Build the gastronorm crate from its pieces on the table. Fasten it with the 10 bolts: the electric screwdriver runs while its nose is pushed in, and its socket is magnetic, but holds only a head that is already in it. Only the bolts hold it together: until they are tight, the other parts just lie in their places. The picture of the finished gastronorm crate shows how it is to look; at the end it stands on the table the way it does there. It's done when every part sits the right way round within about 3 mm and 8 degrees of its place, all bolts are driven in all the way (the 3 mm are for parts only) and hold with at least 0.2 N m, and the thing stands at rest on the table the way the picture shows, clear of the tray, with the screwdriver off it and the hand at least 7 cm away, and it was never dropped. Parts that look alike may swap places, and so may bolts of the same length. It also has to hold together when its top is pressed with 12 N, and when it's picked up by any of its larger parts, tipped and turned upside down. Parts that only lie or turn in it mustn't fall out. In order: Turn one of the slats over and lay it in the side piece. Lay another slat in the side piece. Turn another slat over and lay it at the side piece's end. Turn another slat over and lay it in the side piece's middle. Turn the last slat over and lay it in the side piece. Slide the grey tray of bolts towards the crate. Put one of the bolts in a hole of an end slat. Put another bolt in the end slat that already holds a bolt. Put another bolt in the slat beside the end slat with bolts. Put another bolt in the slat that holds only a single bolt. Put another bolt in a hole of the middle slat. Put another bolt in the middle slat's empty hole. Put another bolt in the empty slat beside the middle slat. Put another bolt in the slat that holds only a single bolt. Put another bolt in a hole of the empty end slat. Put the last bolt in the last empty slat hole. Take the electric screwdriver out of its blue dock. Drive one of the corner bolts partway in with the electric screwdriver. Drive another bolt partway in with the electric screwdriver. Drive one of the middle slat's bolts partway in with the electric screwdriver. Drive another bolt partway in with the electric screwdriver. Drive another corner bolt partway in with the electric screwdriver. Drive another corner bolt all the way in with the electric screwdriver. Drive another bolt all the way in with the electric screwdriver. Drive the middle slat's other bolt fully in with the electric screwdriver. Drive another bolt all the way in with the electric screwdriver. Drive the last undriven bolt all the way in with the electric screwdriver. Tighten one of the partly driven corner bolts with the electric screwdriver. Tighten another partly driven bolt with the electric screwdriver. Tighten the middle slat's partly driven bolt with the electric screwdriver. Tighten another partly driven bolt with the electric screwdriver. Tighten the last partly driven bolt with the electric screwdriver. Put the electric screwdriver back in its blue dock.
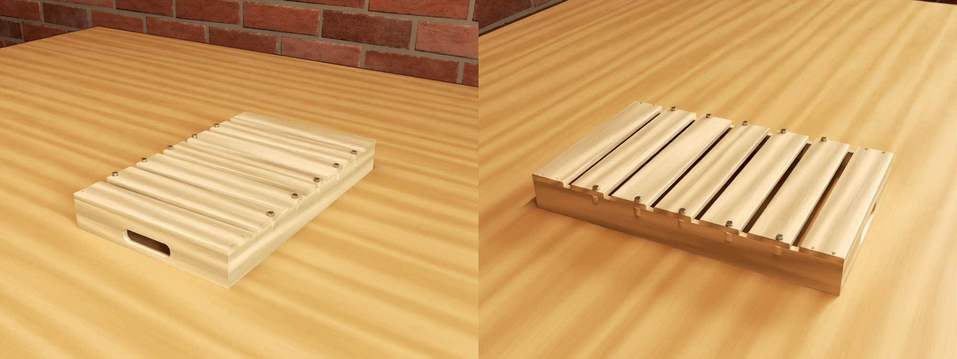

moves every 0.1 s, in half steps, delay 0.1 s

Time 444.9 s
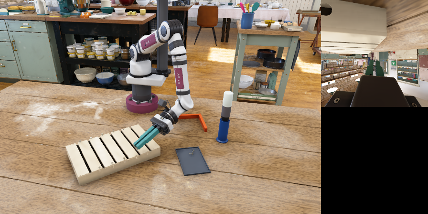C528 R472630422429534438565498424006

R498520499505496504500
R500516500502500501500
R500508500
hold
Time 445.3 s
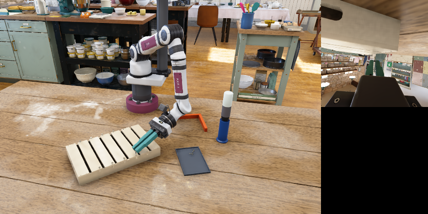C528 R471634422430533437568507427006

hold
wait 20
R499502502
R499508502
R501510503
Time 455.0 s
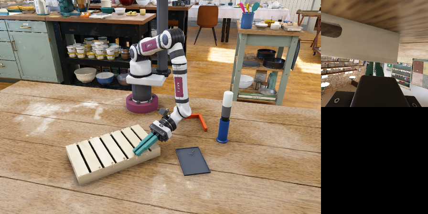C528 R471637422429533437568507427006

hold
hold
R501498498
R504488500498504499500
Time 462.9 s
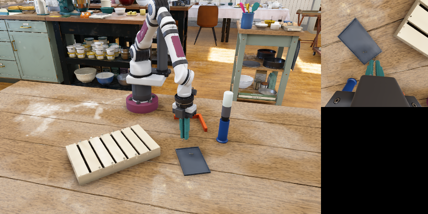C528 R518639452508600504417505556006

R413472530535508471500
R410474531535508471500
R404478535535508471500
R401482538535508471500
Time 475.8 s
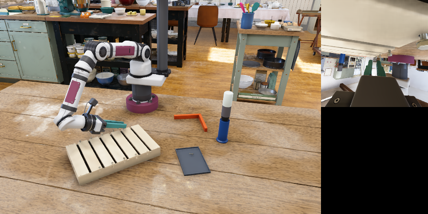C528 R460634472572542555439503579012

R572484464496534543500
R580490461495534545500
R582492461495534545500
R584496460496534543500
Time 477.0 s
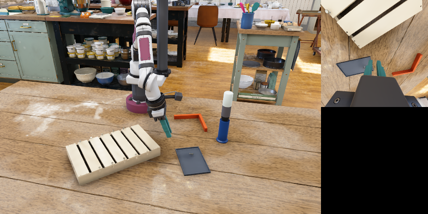C528 R510636449529595514508483598012

R571522466494528536500
R569530467494528536500
R566536468494530538500
R550540477494524532500
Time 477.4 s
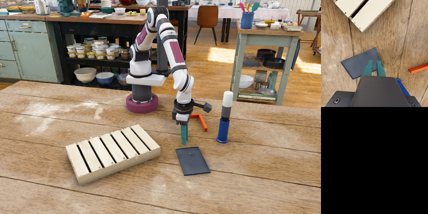C528 R524642441505600508530490595012

R532542485494516521500
R514538492496508509500
R504530495
R501520498
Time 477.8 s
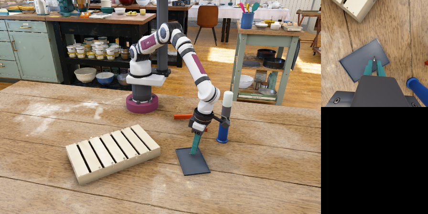C528 R531650438489599506543499590012

R501512498
R500508500
hold
hold
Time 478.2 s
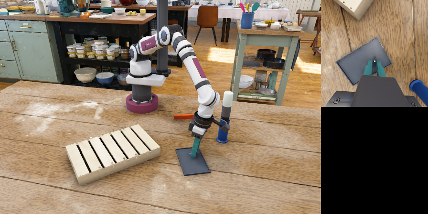C528 R531653437489599506543499590012

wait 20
R500502500500500500497
hold
hold
hold
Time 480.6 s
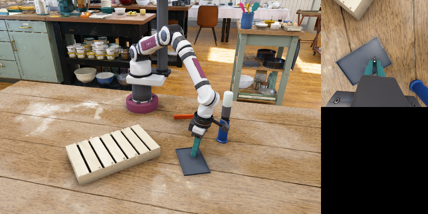C528 R531653437489599506543499590009

R498502499500500500491
hold
hold
hold
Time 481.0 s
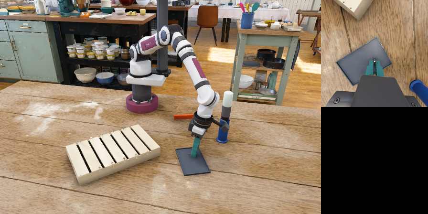C528 R531653437490599506543499590006

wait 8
R500494500
R498480499
R488462497496498488500
R474450494491496468500
R459448495485494456500
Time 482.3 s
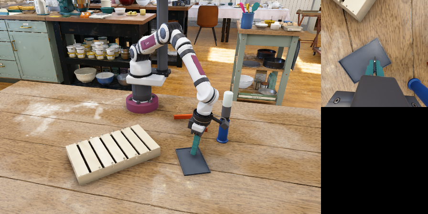C528 R530649437492600505542499591006

R448454497484494453500
R443462497485494456500
R446472494488494461500
R452480492490494466500
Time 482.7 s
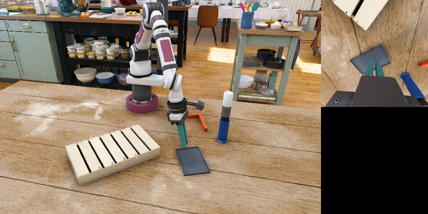C528 R521639436525597494538496593006

R454486491490494466500
R452486492488494465500
R449486493487494463500
R445488493485494457500
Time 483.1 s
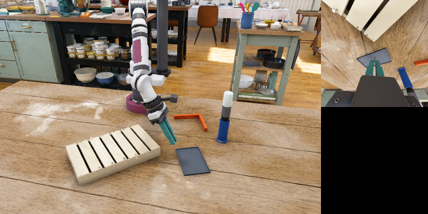C528 R511634434549586487533495594006

R438492493483494450500
R435494491480492447500
R433496491479492444500
R440502494482492448500
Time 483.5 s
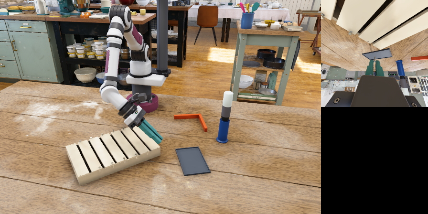C528 R498630433575563480528497596006

R457510496485494456500
R475518499490496470500
R489524500494498487500
R498522499
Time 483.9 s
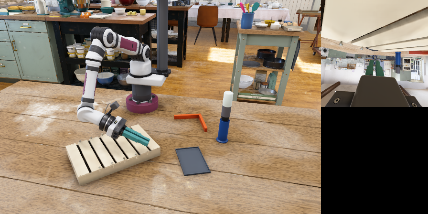C528 R488631432591534478524500597006

R502516501
R502508501
hold
hold
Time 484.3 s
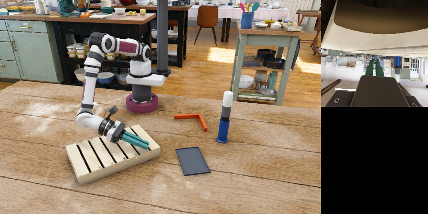C528 R487634432592533478523500597006

hold
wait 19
R500504500
R500508500
R500510500
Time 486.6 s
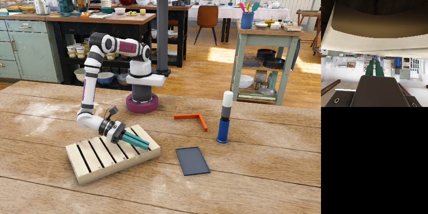C528 R487634432592533478523500597006

R500508500
hold
hold
R500500500
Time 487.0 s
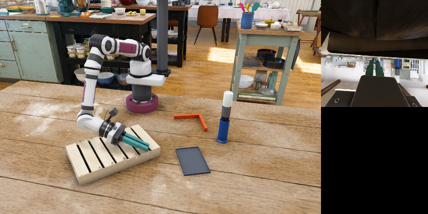C528 R487636432592533478523500597006

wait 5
R500502500
R500506500
R500508500
R500508500
hold
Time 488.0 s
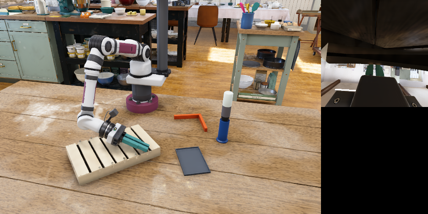C528 R487637432592533478523500597006

R497504501
hold
R501502498
hold
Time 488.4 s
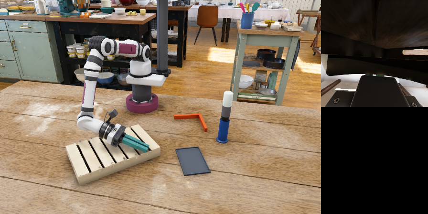C528 R487637432592532478523500597006

R503502497
R503502499
R502502501
R501502503
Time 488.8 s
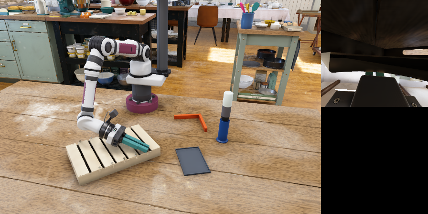C528 R487637432592533478523500597006

hold
R500502500
hold
hold
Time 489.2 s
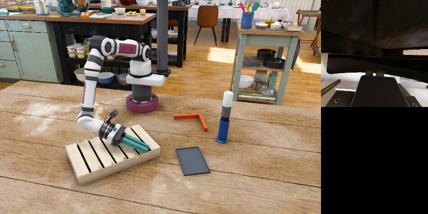C528 R487637432592533478523500597006

hold
hold
hold
hold
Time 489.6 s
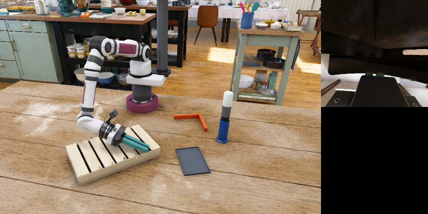C528 R487637432592533478523500597006

hold
hold
hold
hold
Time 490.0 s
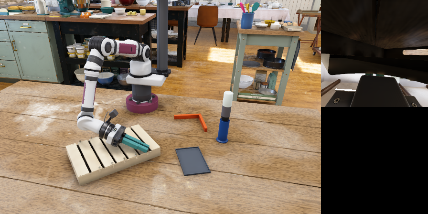C528 R487637432592533478523500597006

hold
hold
hold
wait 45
R500502500500500500515
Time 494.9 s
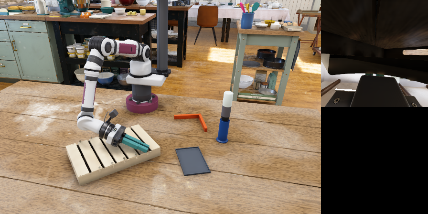C528 R487637432592533478523500597006

R500502500500500500506
hold
hold
R500498500500500500512
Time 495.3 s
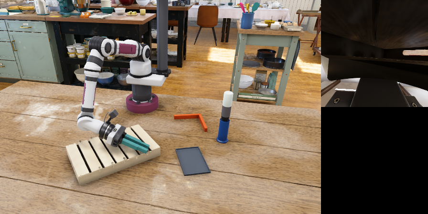C528 R487638432592533478523500597012

R502486501
R504470501499498502523
R514454501495488513500
R530440499487472527512
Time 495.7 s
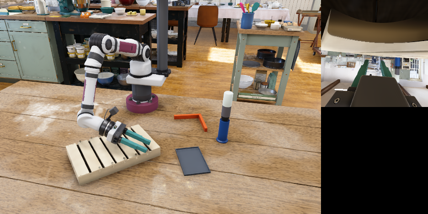C528 R488634432592534479522501597035

R554440500481460538500
R570448502479456541511
R582460504479454543500
R588470505479454543500
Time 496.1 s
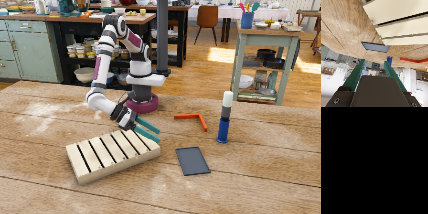C528 R500623434582557497493516598058

R592476506479456543500
R595478510479456541500
R596482512478456541500
R597486515478456541500
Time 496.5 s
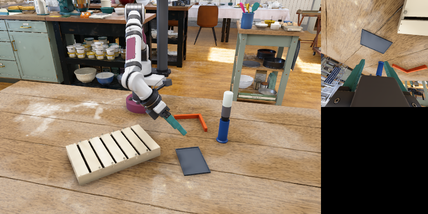C528 R519620436559580510455521587058

R598488519479458541500
R598488524479458541500
R596490529479458541500
R594494535480460539500
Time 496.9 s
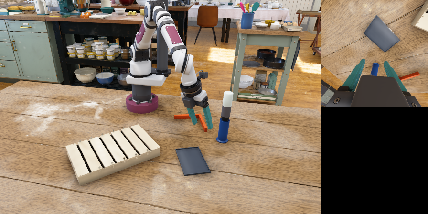C528 R538618441528595511426514565058

R588498550482464536500
R579498566484468530500
R565498575488478519500
R548498579
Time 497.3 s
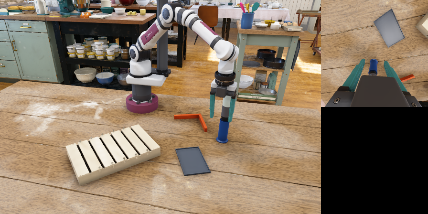C528 R554619453501600502410500543058

R534498567
R522500547
R512502529503500499500
R508500518
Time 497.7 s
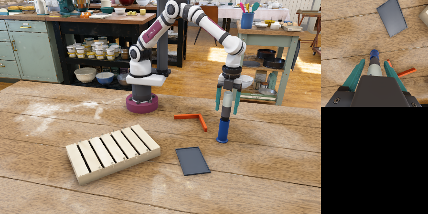C528 R560619465500600501409499542058

hold
R500500504
hold
R500500500
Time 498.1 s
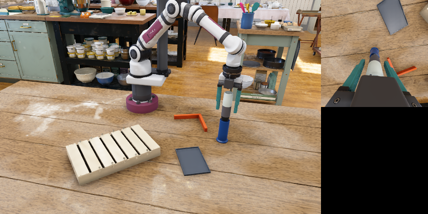C528 R561618467500600501409499541058

hold
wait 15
R500500500500500500460
R500500500500500500460
R500500500500500500460
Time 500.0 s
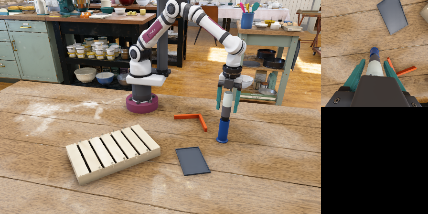C528 R561618467500600502409499541048

R500500500500500500460
hold
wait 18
R500492500
R500480500
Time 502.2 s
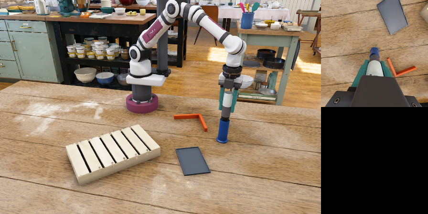C528 R561618467500600502409499541035

R500456500
R502426501
R501406503
R499396502
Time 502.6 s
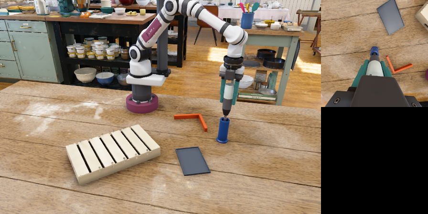C528 R561607467500600501409500541035

R478412502500506500500
R443448503500514500500
R412478504502518501500
R398492507501518503500
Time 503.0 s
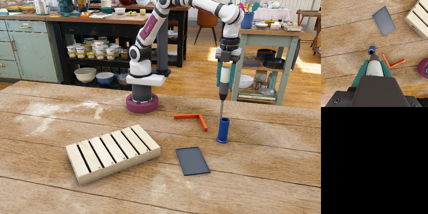C528 R554593467502600501412501547035

R391498509501518503500
R389504508501518503500
R388506505502516505500
R388506505500516504500
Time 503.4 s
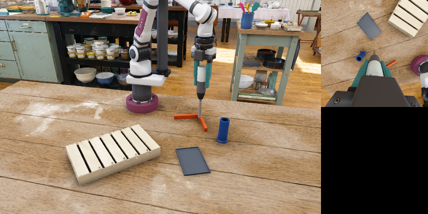C528 R533593469502600501418501558035

R388506505501516503500
R388508505501516503500
R388508505501516503500
R386506507500516504500
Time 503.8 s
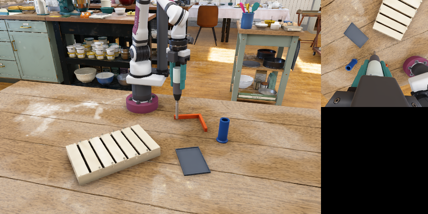C528 R510595470502600501425501566034

R388506507502516505500
R389510508501516503500
R390512506501516503500
R393512505500516504500
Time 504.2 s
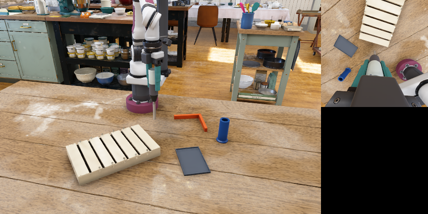C528 R488597471503600501433501574035

R393516505500516504500
R393522505500518504500
R405524506501516503500
R427524506501514503500
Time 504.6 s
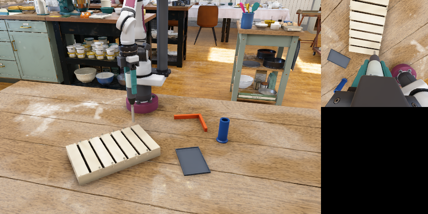C528 R467601471502600501443500582035

R454522503501510503500
R478520502
R493518502
R497514501
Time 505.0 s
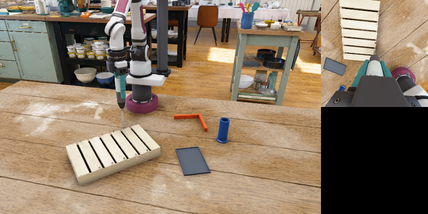C528 R459606472501600501447499585035

R500506500
hold
hold
hold
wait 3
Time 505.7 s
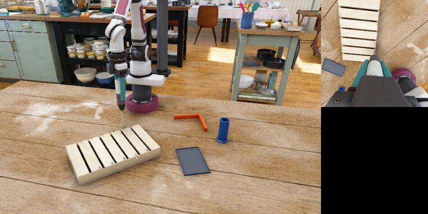C528 R459607472501600501447499585035

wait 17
R498500499
R498502499
R498504499
R500504500
R502502501
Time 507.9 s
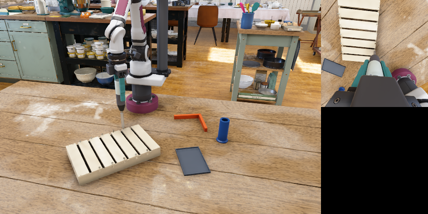C528 R458608472501600501447499585035

R504502501
R501502503
R497500503
R495500502
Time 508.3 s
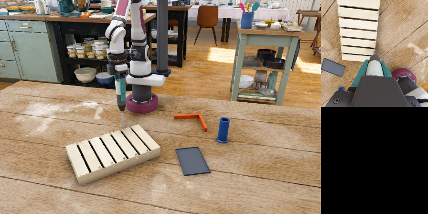C528 R459608472501600502447499585035

R496500500
R497500497
R498498495
R500498496
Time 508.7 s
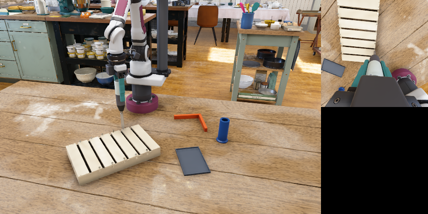C528 R458608472501600501447500585035

R503498497
hold
R504498500
R502500501
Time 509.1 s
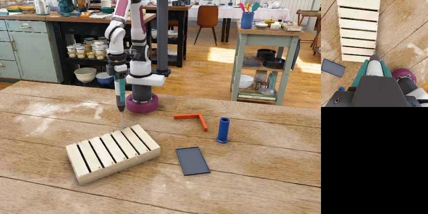C528 R458608472501600502447499585035

R497500503
R497500503498500499500
hold
hold
